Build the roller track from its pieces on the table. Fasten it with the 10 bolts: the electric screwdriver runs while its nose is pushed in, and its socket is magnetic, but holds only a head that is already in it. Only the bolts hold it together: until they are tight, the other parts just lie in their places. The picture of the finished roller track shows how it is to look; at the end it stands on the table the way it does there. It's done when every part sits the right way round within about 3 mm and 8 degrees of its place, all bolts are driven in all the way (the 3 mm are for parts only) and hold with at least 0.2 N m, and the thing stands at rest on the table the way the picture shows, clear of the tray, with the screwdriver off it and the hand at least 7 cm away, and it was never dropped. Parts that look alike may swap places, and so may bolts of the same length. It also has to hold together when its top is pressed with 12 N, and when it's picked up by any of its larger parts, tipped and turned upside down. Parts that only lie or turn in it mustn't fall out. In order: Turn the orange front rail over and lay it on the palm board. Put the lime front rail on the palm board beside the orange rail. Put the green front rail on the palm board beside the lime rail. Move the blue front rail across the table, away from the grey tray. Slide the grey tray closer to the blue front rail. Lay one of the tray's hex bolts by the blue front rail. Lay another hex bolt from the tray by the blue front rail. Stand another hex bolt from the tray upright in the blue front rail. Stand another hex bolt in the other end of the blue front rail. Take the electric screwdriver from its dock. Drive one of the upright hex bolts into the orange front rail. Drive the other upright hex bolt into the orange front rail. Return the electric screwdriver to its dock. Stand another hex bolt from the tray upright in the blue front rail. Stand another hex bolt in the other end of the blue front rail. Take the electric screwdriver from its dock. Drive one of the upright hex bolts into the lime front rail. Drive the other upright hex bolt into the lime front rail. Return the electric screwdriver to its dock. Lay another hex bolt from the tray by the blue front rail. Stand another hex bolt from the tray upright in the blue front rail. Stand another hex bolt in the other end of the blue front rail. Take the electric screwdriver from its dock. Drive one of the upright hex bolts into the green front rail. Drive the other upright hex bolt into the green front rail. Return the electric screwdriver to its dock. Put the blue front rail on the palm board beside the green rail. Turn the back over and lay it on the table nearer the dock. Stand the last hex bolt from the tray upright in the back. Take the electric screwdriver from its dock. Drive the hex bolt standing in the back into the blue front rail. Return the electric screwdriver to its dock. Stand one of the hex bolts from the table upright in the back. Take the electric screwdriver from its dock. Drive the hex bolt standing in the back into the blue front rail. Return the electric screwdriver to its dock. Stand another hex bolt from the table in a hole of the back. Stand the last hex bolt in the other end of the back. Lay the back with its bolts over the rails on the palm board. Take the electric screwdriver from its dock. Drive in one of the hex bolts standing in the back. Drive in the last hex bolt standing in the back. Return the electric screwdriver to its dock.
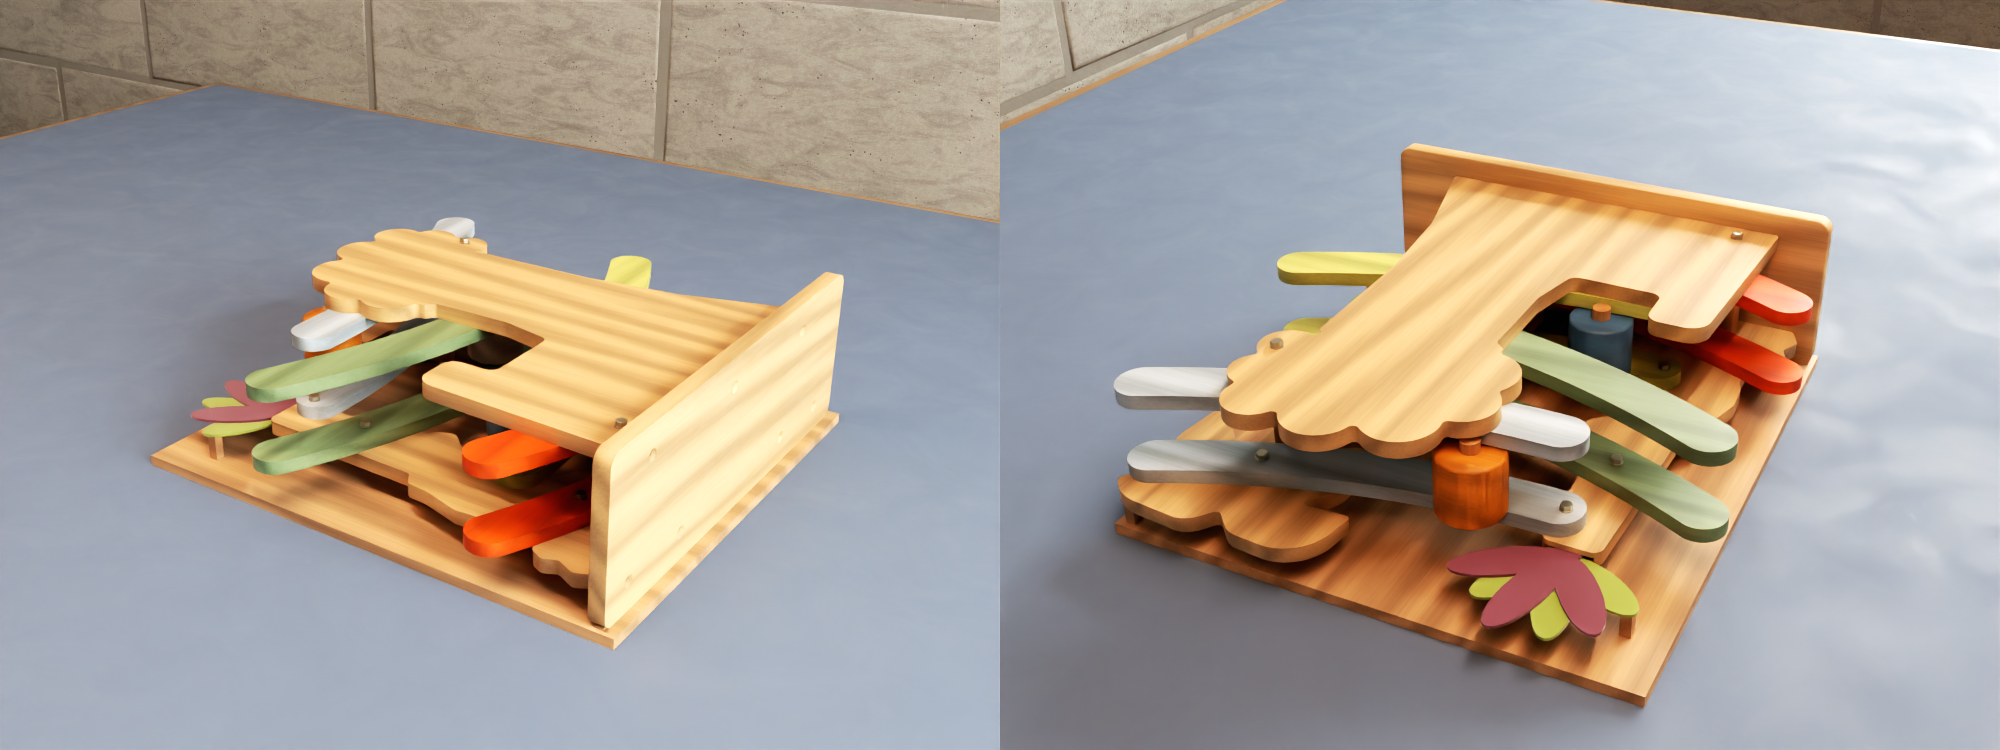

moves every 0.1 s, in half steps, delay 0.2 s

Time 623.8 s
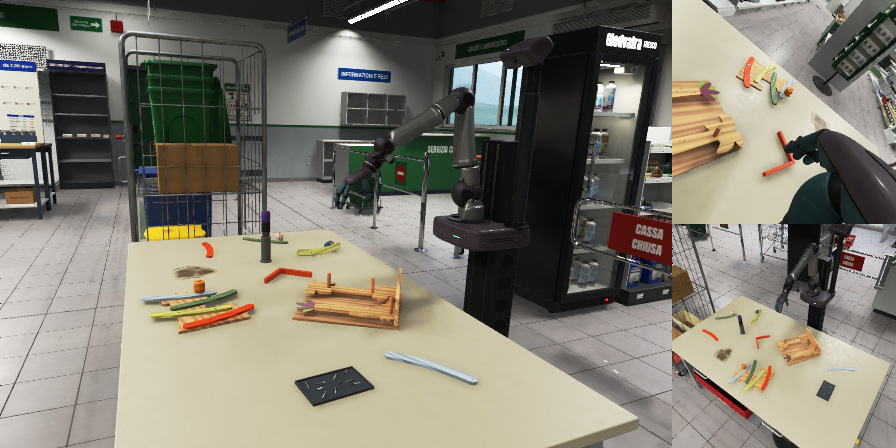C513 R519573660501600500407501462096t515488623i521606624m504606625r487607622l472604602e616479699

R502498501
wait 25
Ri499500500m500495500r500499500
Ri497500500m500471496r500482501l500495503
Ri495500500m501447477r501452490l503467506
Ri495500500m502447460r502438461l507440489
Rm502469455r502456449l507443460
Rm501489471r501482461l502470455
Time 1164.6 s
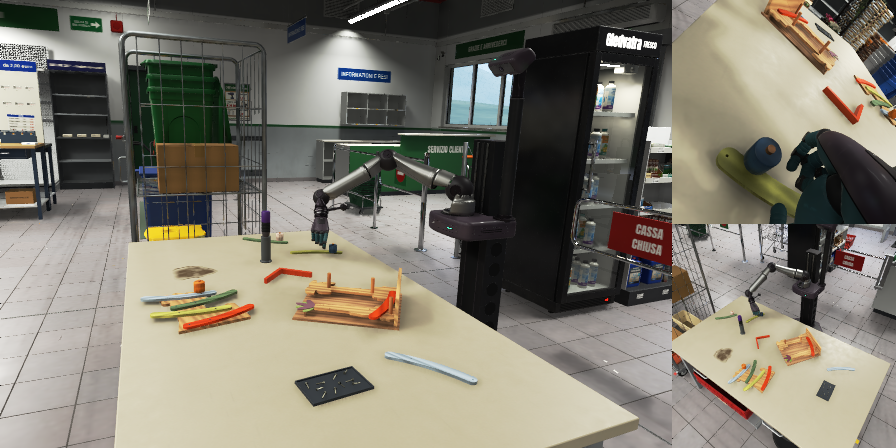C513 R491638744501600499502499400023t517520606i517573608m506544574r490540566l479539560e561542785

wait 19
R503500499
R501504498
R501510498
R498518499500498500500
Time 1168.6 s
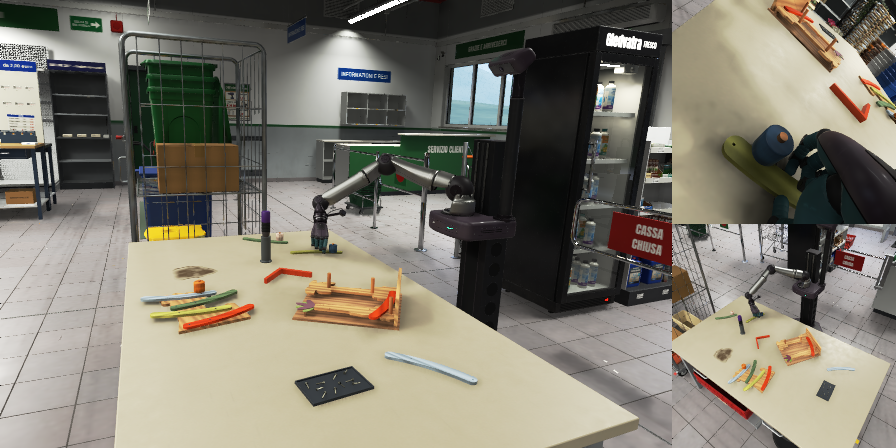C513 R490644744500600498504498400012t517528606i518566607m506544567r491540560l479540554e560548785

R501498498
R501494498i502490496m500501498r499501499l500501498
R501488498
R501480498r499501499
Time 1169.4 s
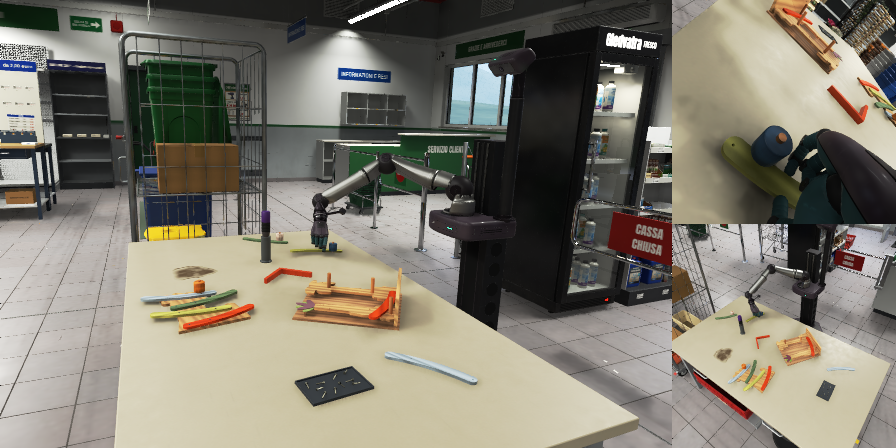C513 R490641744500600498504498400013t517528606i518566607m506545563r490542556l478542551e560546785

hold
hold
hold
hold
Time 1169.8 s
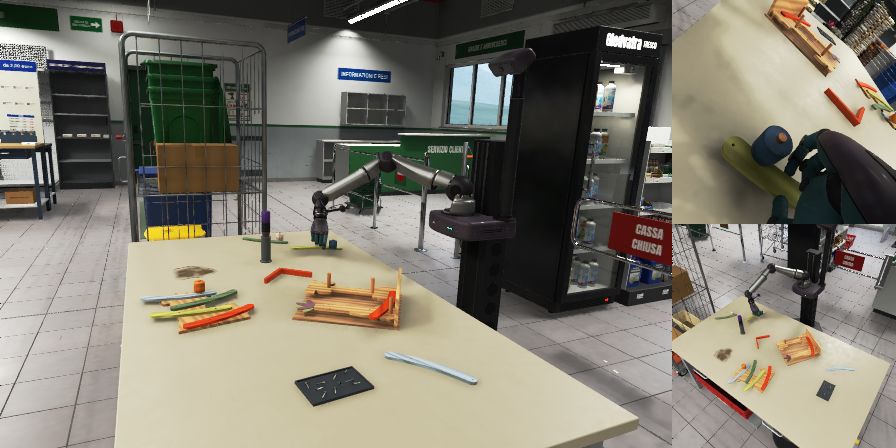C513 R490639744500600498504498400013t517528606i518566607m506545563r490543556l478542551e561545785

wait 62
R503492495
R502484489501502498500
R501466472506504494500
R501450455512508489500
R503434430520514484500
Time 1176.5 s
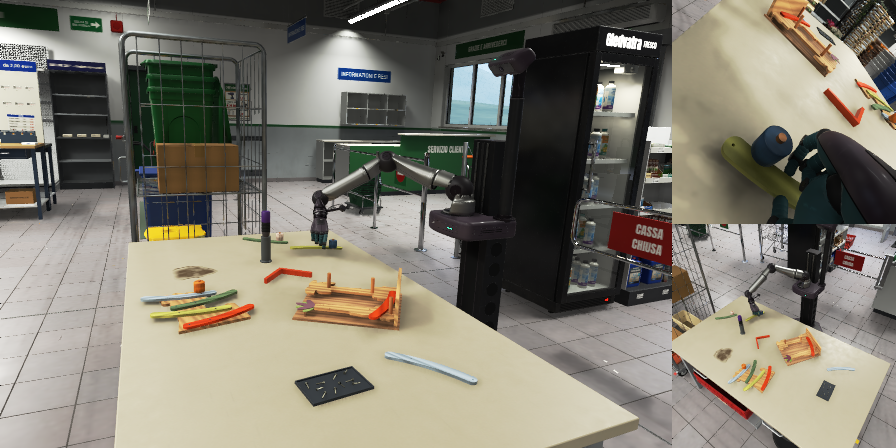C513 R490637743501600498504498400013t517528606i518566607m506545563r490543556l478542551e561543784

R503430411524518482500
R507430395528524483500
R510436382530528486500
R512444376532532492500
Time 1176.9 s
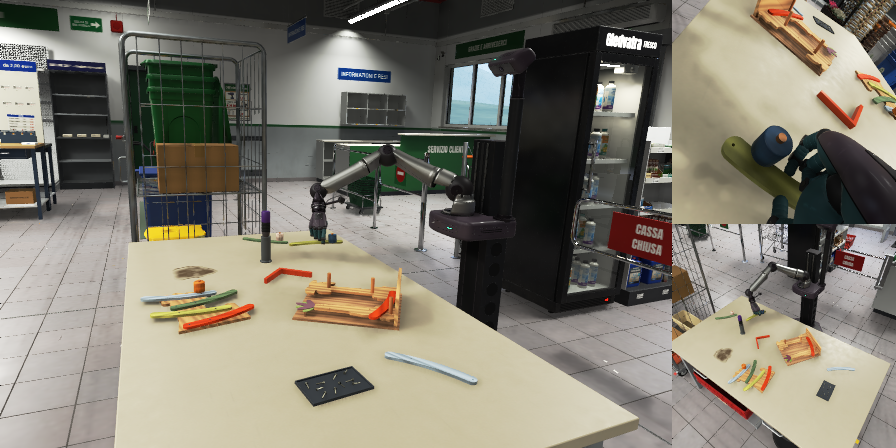C513 R490627732511599509496509401013t517528606i518566607m506545563r490543556l478542551e559533771

R514452373531536496500
R517460372528538501500
R521466370524540504500
R524472369521540509500
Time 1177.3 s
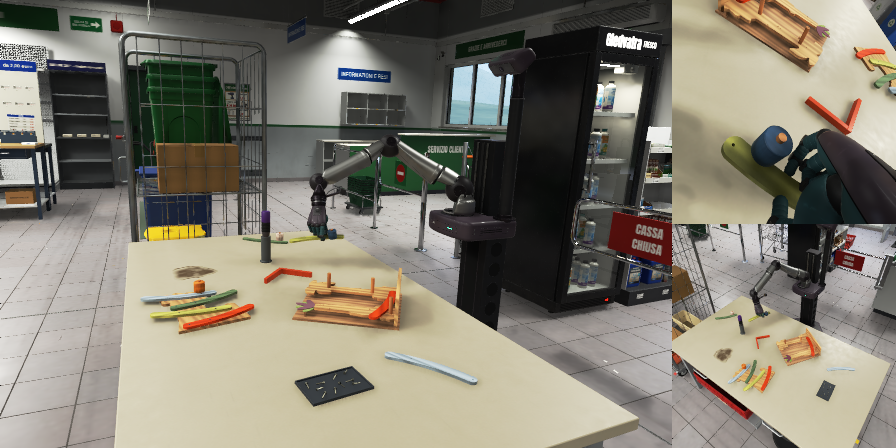C513 R492618711519595524478528407013t517528606i518566607m506545563r490543556l478542551e559522751

R523474367519542510500
R526478366516542513500
R529478366513542513500
R532482371511542517500
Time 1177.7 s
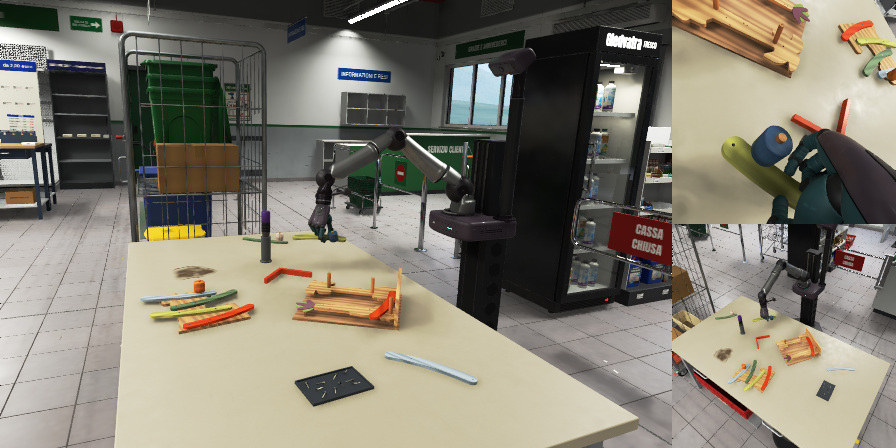C513 R495614692522592531458538417013t517528606i518566607m506545563r490543556l478542551e563516737

R536484376508540517500
R538488377504540519500e546494401
R539490375501540520500
R537492374500540519500
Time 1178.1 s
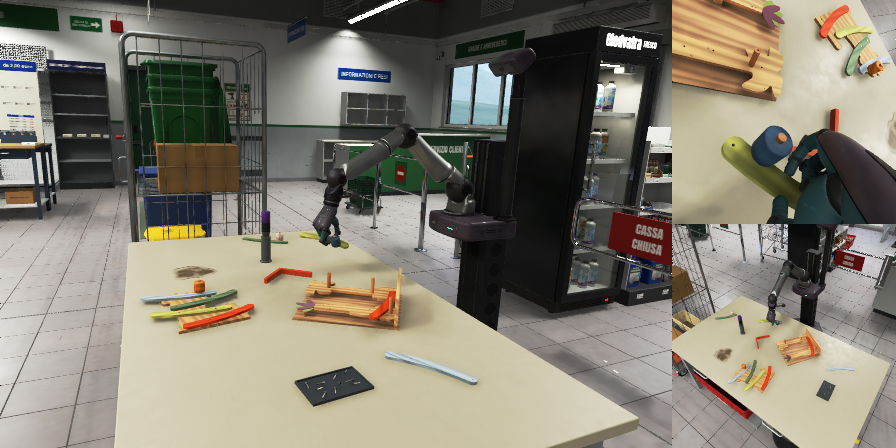C513 R501610666522592532434538436013t517528606i518566607m506545563r490543556l478542551e572513713

R539492372498540521500
R541494376497540519500
R544496375493538522500
R545500377491538521500
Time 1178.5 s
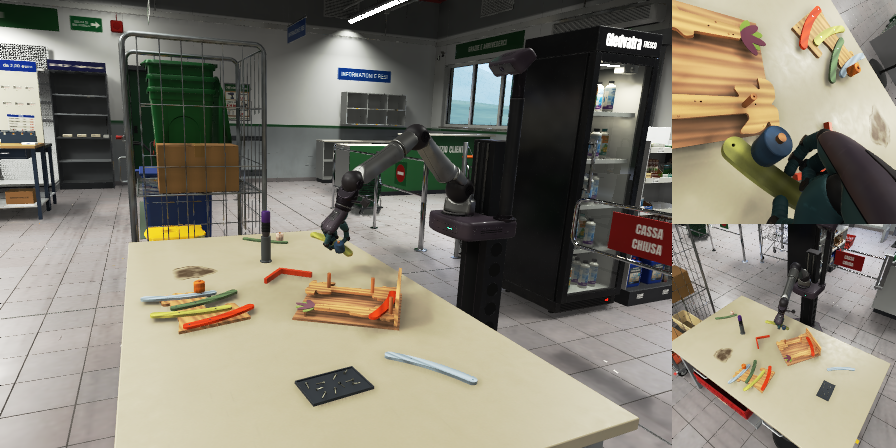C513 R507610644519594527416530454012t517528606i518566607m506545563r490543556l478542551e581515696

R551504375488536521500
R554508378487536520500
R556512381482536520500
R554520392481536518500
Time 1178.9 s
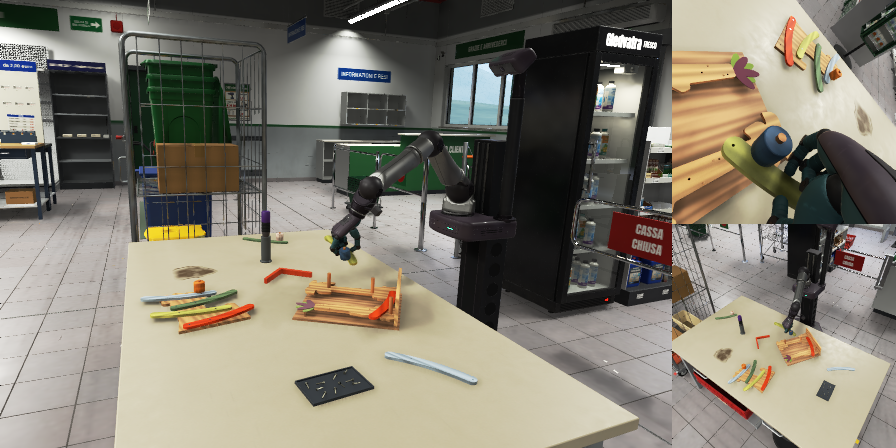C513 R514610622512597519405517473012t517528606i518566607m506545563r490543556l478542551e591522681

R549526403481534518500
R541534419482528517500
R535538432484522513500
R526544453487516508500
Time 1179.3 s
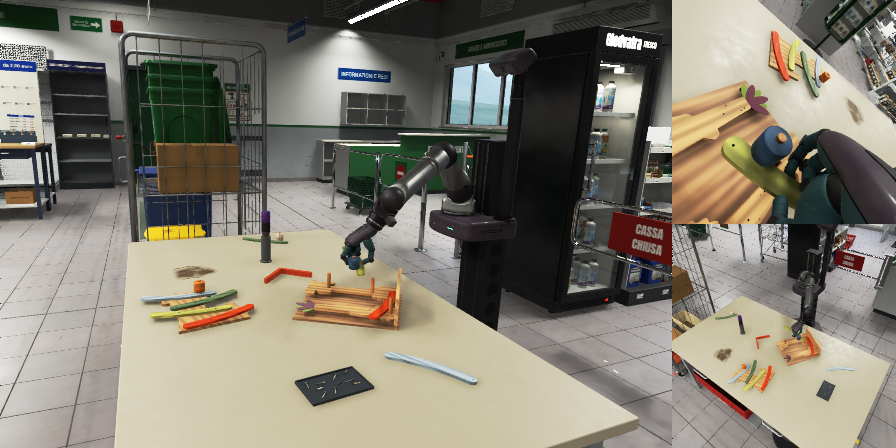C513 R522614602504600507400505493012t517528606i518566607m506545563r490543556l478542551e600532669

R516546468
R510550485496504502500
R506552494
R506550502
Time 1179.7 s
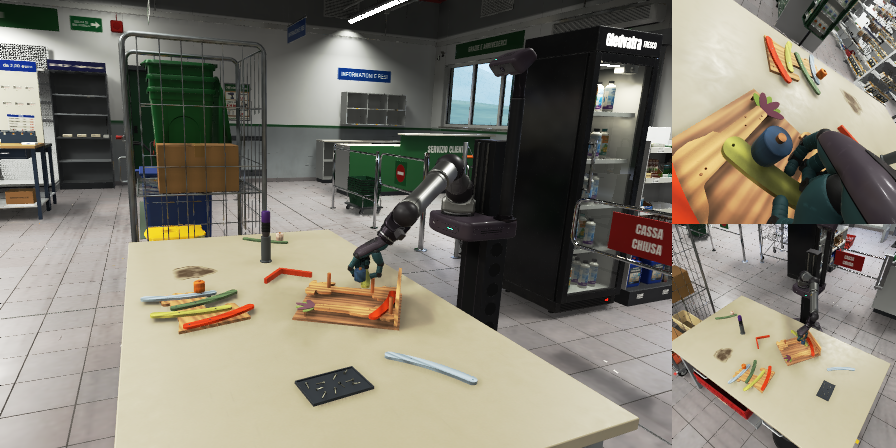C513 R526622593500600501400500501012t517528606i518566607m506545563r490543556l478542551e602541665

R507546504
R507534504
R505526503
hold
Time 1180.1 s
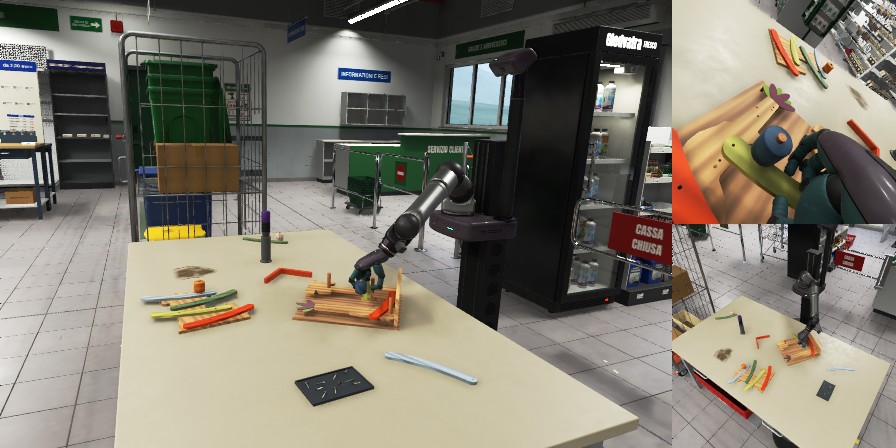C513 R527631593499600500400499502012t517528606i518566607m506545563r490543556l478542551e602545663

R502504501
hold
hold
hold
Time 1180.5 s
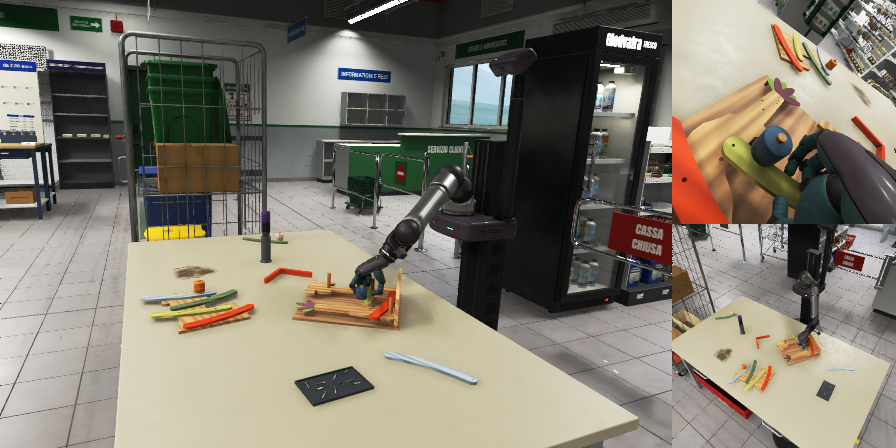C513 R528633593499600500400499502012t517528607i518566607m506545563r490543556l478542551e602547663

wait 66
R503500502498500499500
R504504501
R506506499497500498500
R504506501
R503506502
R502508504
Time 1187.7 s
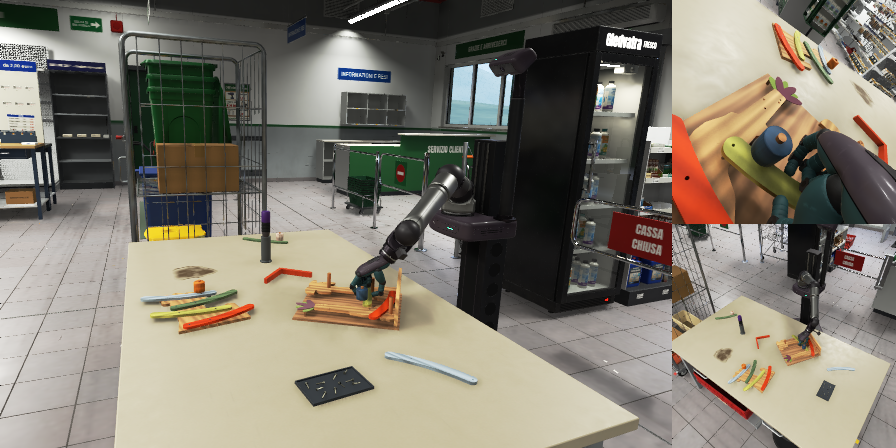C513 R528634592500600499400500502012t517528607i518566607m506545563r490543556l478542551e602547663

R501508503
R501506503
hold
R501500503
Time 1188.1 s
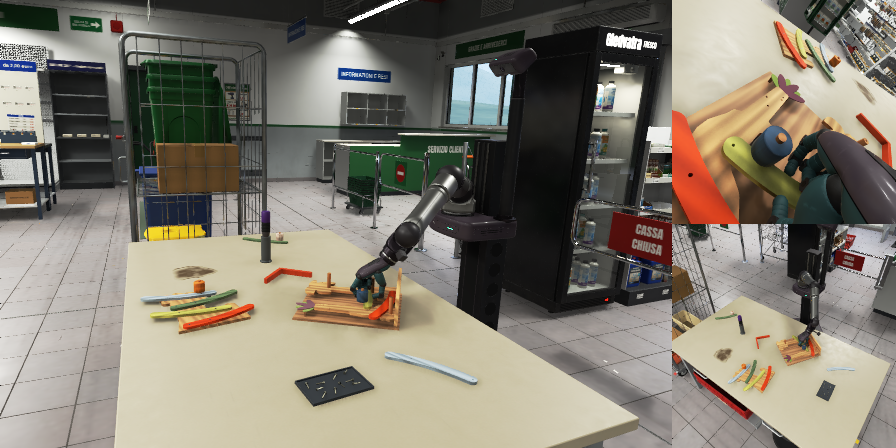C513 R528636592500600499400500502012t517528607i518566607m506545563r490543556l478542551e602548663

R502500501
hold
hold
R503498502
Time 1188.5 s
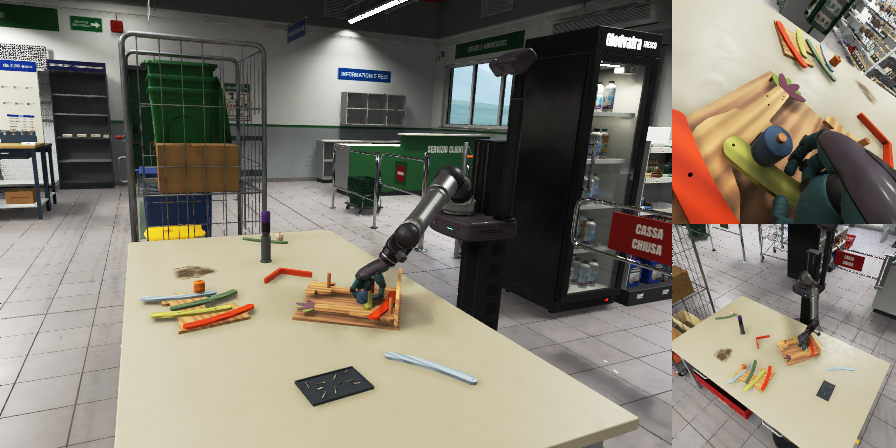C513 R528637592500600499400500502012t517528606i518566607m506545563r490543556l478542551e602548663

R502498504
R501498503
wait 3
R502498501
R503498499
hold
R502498501
hold
R501498503
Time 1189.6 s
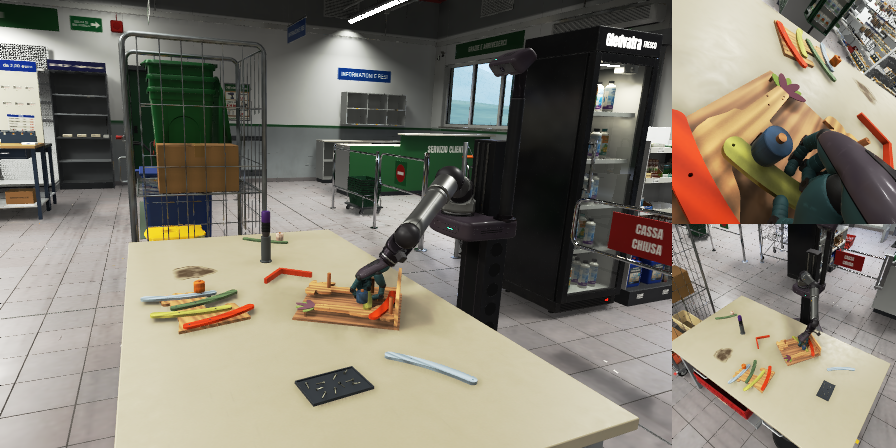C513 R528637592500600499400500502012t517528606i518566607m506545563r490543556l478542551e602548663

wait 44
Rt500508497i501493497
Rt500503499i500497499
Rt500499500i500501500
Rt500496501i500503500
Rt500496501i500504500
Rt500497500
Rm500499505r500498504l500498504
R501498503m500498507l501497504
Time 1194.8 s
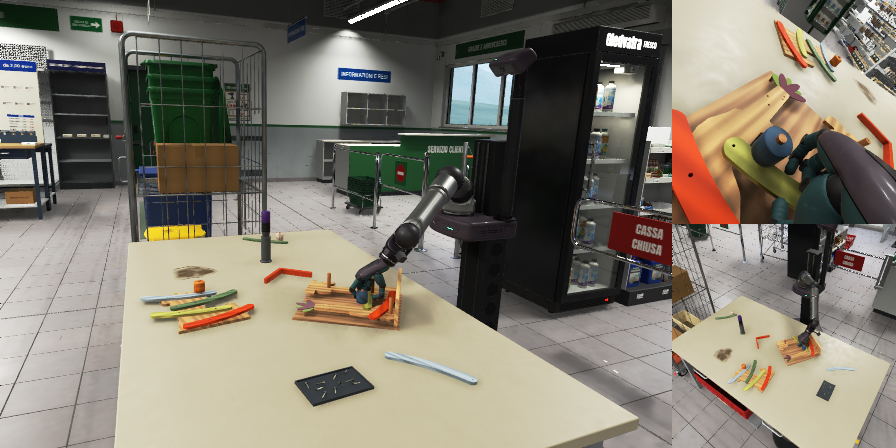C513 R528637592500600499400500502018t517524607i518569607m506545563r490543556l479542551e602548663

Rt499497499i499503500m500498508r500498507l500498507
Rt499497500m500500506r500499506
Ri499503500m500501504r500499505l500500504
Rl500500502
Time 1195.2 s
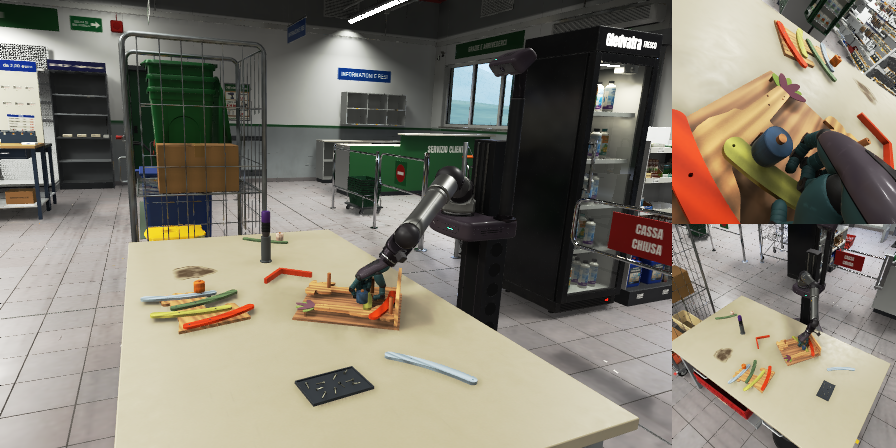C513 R528637592500600499400500502020t517522606i517571607m506543571r490541562l479539556e602548663

Rr500500502
R499494504m500500501
R499490504
R499480504
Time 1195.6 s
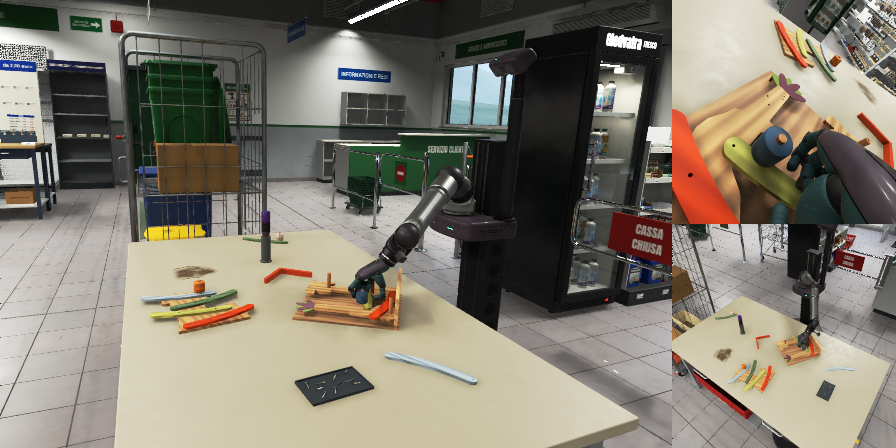C513 R528637592500600499400500502023t516521607i516573608m506544574r490540566l479539559e602548663

R499472504
R498460503
R498452503
R499454502
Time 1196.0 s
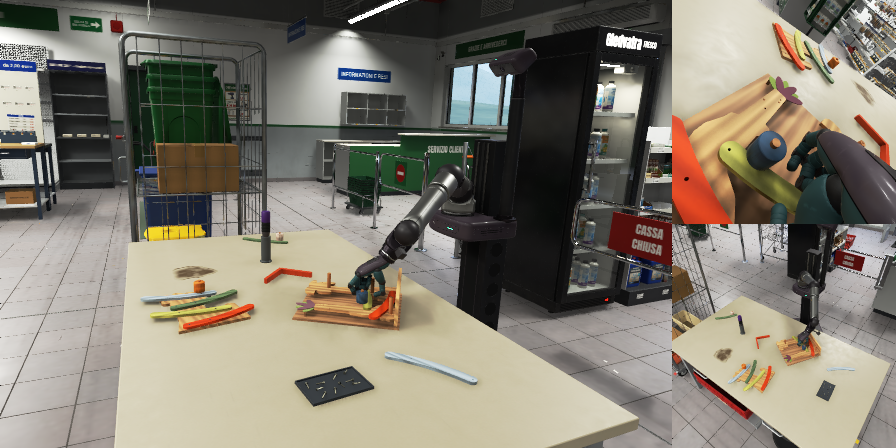C513 R528633593500600499400500502023t516521607i516573608m506544574r490540566l479539559e602546663

R502464504
R503478502
hold
hold
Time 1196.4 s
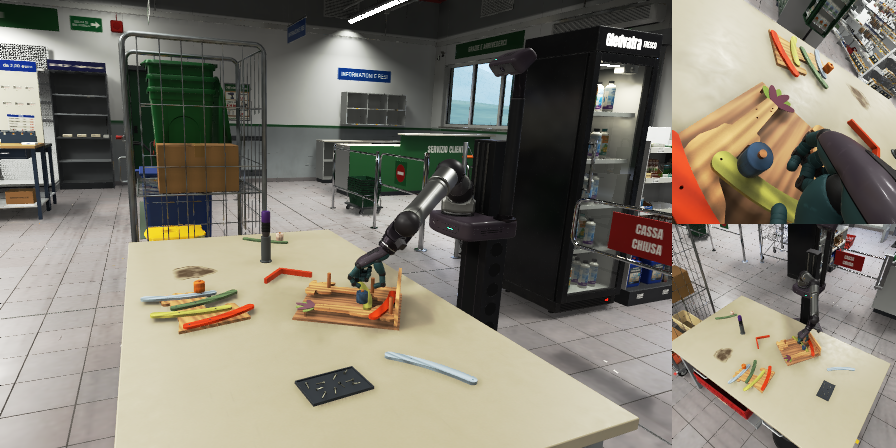C513 R528626593500600498400500502023t516521607i516573608m506544574r490540566l479539559e602542664

hold
R501498503
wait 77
Rt501499502i500502504m500500502
Rt501493510i500510512m499502515
Rt501482517i501522517m498518538
Rt500473514i505527512m500549547
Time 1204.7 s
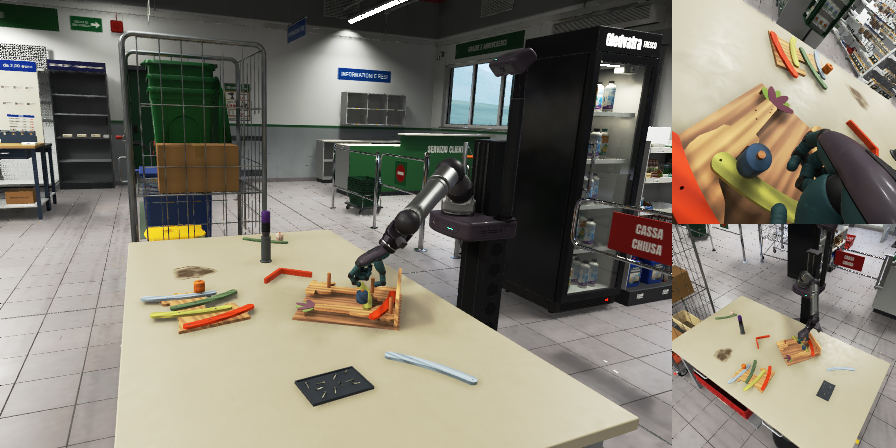C513 R528626593500600499400500502024t517520608i516575610m506543576r490540566l479539559e602542664

Rt499475506i506519504m501558533
Rt499486500i506508499m502540512
Rt498494498i503502499m501521500
hold
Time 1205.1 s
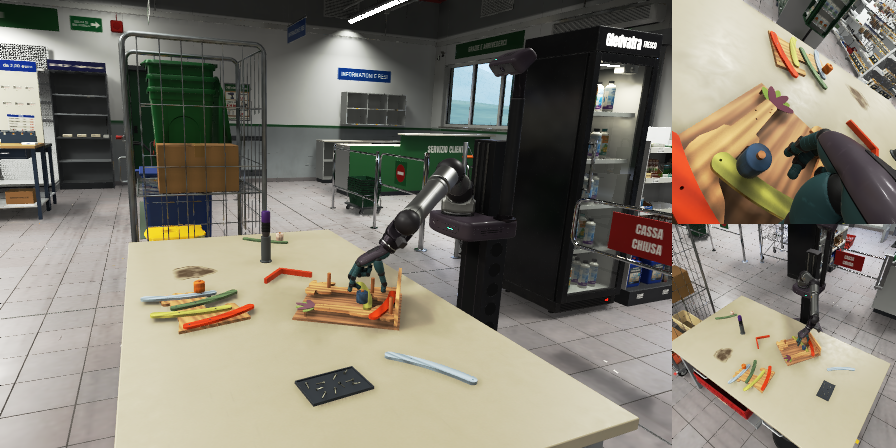C513 R528626593500600499400500502093t517491624i521604625m506594626r490540566l479539559e602542664

Ri501504499m500505500
Rt500499500
hold
hold
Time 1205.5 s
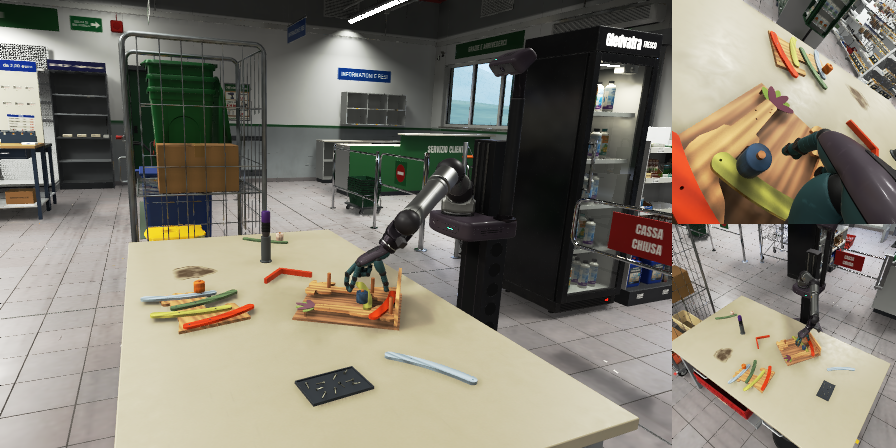C513 R528626593500600499400500502096t515488623i523602626m506606625r490540566l479539559e602542664

hold
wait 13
R499490509
R496482517501500498500
R486472536501502496500
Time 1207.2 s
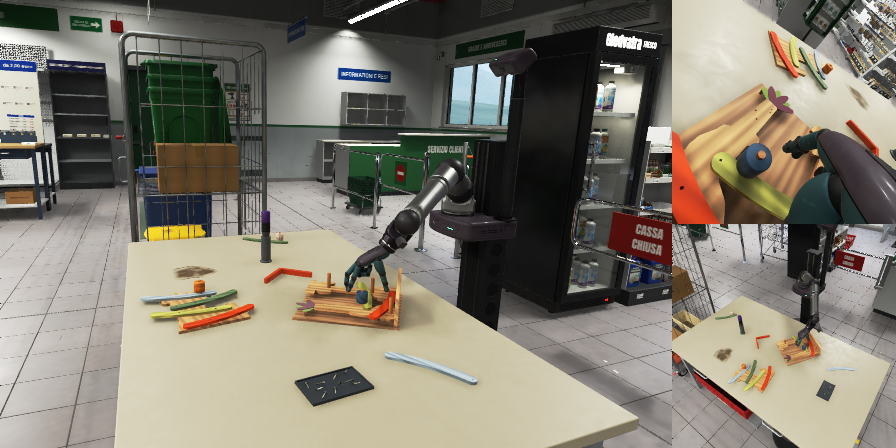C513 R528626593500600499400500502096t515488623i524605625m506607625r490540566l479539559e602541664

R475464556
R463458578502502494500
R456454596500502493500t500501500i500499500m500499500
R449460610501502491500i500499500e467428555
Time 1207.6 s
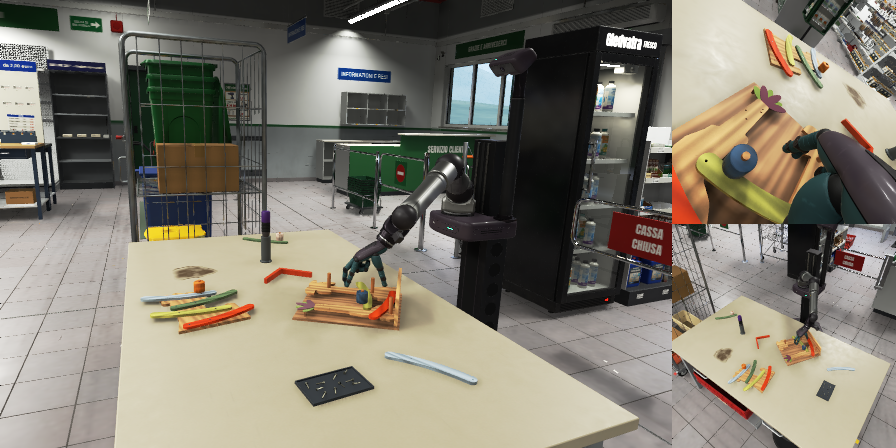C513 R525622599502600499400502503096t515488623i524605625m506607625r490540566l479539559e601533668

R447468616t500503501i500499500m500497500
R446476618502502494500m500497500
R447480616502502494500t500504501i500501499m500496500
R448484619t500507501i500503499m500499500
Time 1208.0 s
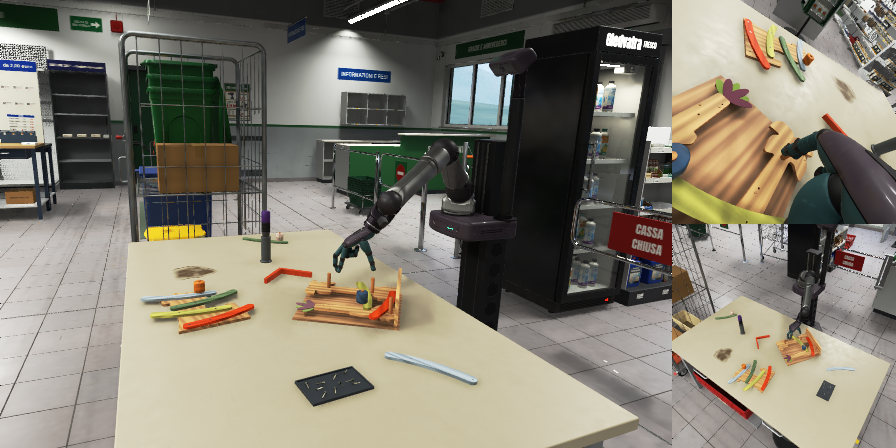C513 R516615617506600499400506504096t515490623i523599626m506605625r490540566l479539559e596521678

R448486623502502497500t500512502i500501500m500497501r500500498l500500498
R448486623502502497500t500517502i500498500m500494501r500500497
R448486623t500517502i500496501m500492501r500500497l501500497
R449490622499502497500t500514500i500494501m500493500r500500497
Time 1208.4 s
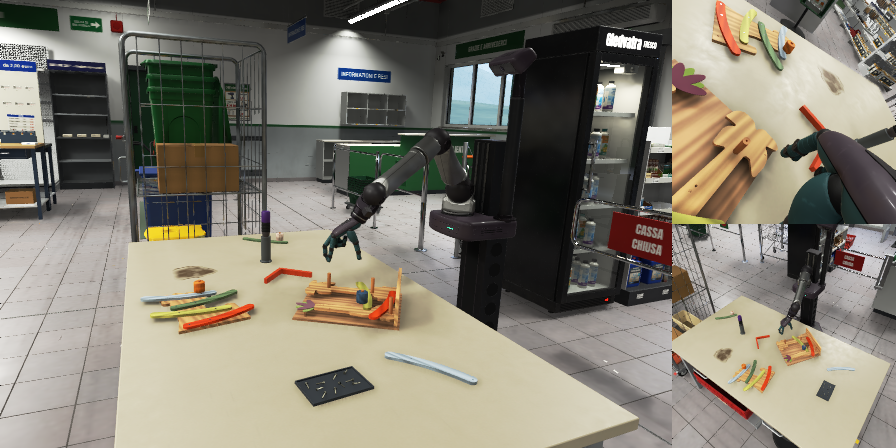C513 R507613638509600500401509505086t515499625i523598627m506601626r490541565l479539558e591514687

R450496623499504497500m500495499r500500497l501501498
R447496621t500507499i500495500m500495500r500500497l500500498
R444494619501502498500t500504499i500495499m500495500r500500497l500500498
R444492619501502498500t500484499i501504498m500501500r500500503l500500502
